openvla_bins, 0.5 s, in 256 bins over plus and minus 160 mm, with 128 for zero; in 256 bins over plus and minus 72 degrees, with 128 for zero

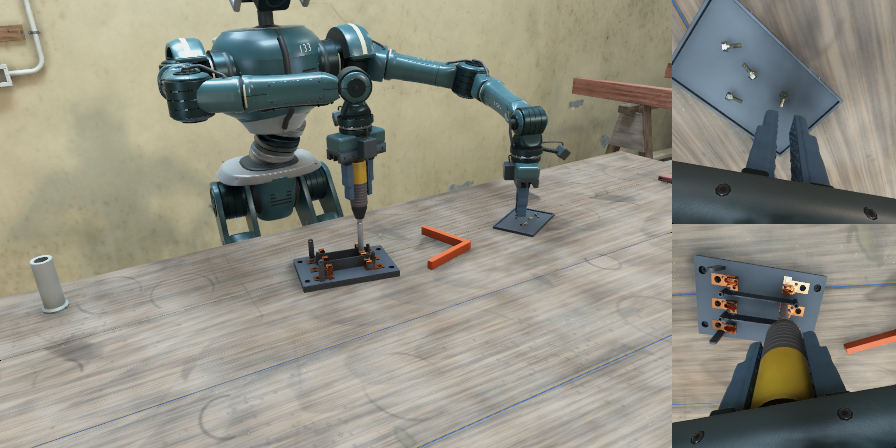R 45 -67 1058, 6 91 40, 81 -28 51, 35. L 433 -34 1232, 6 92 40, -17 40 -90, 13. Base. Camera 529, -6 -92 -40

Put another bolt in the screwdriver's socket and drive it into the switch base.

128 129 128 128 128 128 47 128 128 128 128 128 128 29 128 128 128
